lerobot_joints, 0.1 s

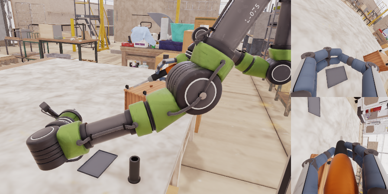R joints -20 -11 128 6 -98 -6, 484 -36 328, 74 44 -51, 47 20 86, 19, tips 0 -16 145, 12 19 146, -12 21 147. L joints 42 22 51 86 -100 23, 618 400 229, 82 -40 -42, -17 -86 49, 0, tips 0 4 129, 12 -3 130, -12 -5 131. Torso joints 776. Base. Camera 69 776 565, 48 -80 -35, -85 -53 4
{"right_j1.pos": -20.2, "right_j2.pos": -11.0, "right_j3.pos": 127.8, "right_j4.pos": 6.3, "right_j5.pos": -98.0, "right_j6.pos": -6.1, "right_grip.pos": 15, "right_thumb_x.pos": 0.0, "right_thumb_y.pos": -16.4, "right_thumb_z.pos": 144.5, "right_index_x.pos": 11.5, "right_index_y.pos": 19.4, "right_index_z.pos": 146.4, "right_middle_x.pos": -11.5, "right_middle_y.pos": 20.6, "right_middle_z.pos": 146.6, "left_j1.pos": 41.9, "left_j2.pos": 21.8, "left_j3.pos": 51.5, "left_j4.pos": 86.3, "left_j5.pos": -100.1, "left_j6.pos": 23.0, "left_grip.pos": 0, "left_thumb_x.pos": 0.0, "left_thumb_y.pos": 4.4, "left_thumb_z.pos": 129.2, "left_index_x.pos": 11.5, "left_index_y.pos": -3.4, "left_index_z.pos": 130.1, "left_middle_x.pos": -11.5, "left_middle_y.pos": -4.6, "left_middle_z.pos": 130.8, "t1.pos": 776.4, "forward.pos": 0.0, "left.pos": 0.0, "turn_left.pos": 0.0}

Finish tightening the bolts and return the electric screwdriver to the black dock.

{"right_j1.pos": -26.8, "right_j2.pos": -9.0, "right_j3.pos": 125.4, "right_j4.pos": 11.8, "right_j5.pos": -98.3, "right_j6.pos": 10.4, "right_grip.pos": 3, "right_thumb_x.pos": 0.0, "right_thumb_y.pos": 3.8, "right_thumb_z.pos": 134.9, "right_index_x.pos": 11.5, "right_index_y.pos": 1.8, "right_index_z.pos": 139.6, "right_middle_x.pos": -11.5, "right_middle_y.pos": 3.1, "right_middle_z.pos": 140.3, "left_j1.pos": 41.9, "left_j2.pos": 21.8, "left_j3.pos": 51.5, "left_j4.pos": 86.3, "left_j5.pos": -100.1, "left_j6.pos": 23.1, "left_grip.pos": 0, "left_thumb_x.pos": 0.0, "left_thumb_y.pos": 4.4, "left_thumb_z.pos": 129.3, "left_index_x.pos": 11.5, "left_index_y.pos": -2.1, "left_index_z.pos": 129.1, "left_middle_x.pos": -11.5, "left_middle_y.pos": -3.1, "left_middle_z.pos": 130.7, "t1.pos": 776.5, "forward.pos": 0.2, "left.pos": -0.1, "turn_left.pos": 0.0}
